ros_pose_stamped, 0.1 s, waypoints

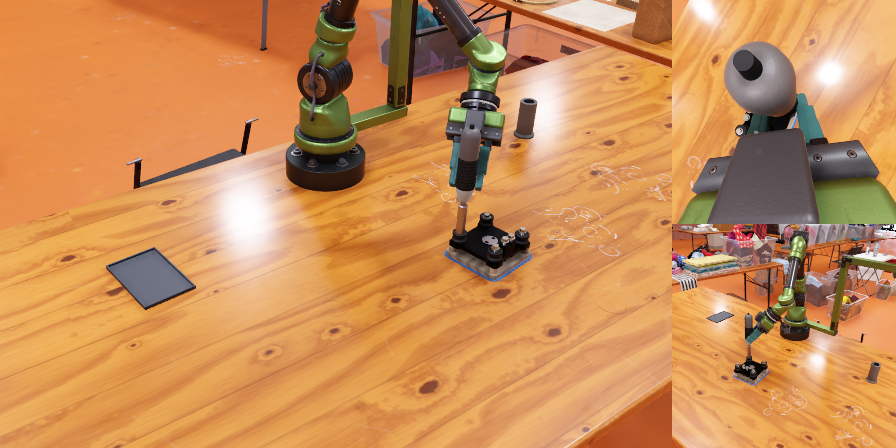R 385 25 150, 40 -51 -76, -79 -62 0, 33. Camera 1199 -852 815, -68 50 -54, 59 81 1
pose: {position: {x: 0.3848, y: 0.0254, z: 0.1497}, orientation: {x: 0.844, y: -0.410, z: 0.311, w: 0.151}}
gripper: {position: 0.0334}

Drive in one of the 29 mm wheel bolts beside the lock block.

pose: {position: {x: 0.3837, y: 0.0238, z: 0.1497}, orientation: {x: 0.846, y: -0.411, z: 0.307, w: 0.148}}
gripper: {position: 0.0000}
